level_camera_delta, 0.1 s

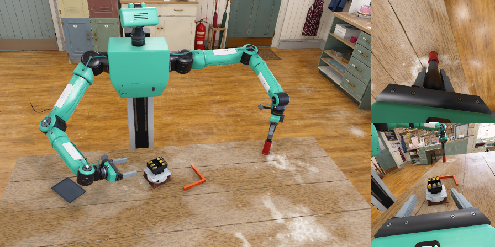R -217 1002 1027, 78 26 57, 58 0 -81, 90. L 544 998 1358, 0 100 1, 39 0 92, 34. Base. Camera 1166, 3 58 81, 100 -5 0

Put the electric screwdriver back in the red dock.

R500500500500500500500 L500501501500500500490 B500500500
